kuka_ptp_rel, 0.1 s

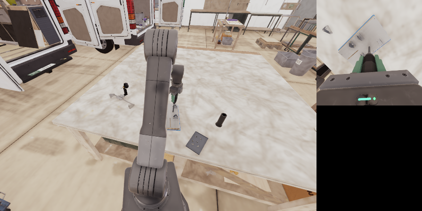R joints 17 44 75 1 60 119, 574 -220 165, 0 0 -100, 70 -72 0, 32. Torso joints 449. Base. Camera -86 -12 736, 73 -10 -68, -13 -99 0

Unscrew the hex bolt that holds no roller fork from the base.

PTP_REL {A1 -0.06, A2 -0.01, A3 0.08, A4 -0.05, A5 -0.16, A6 11.72}
GRIP(0.0)
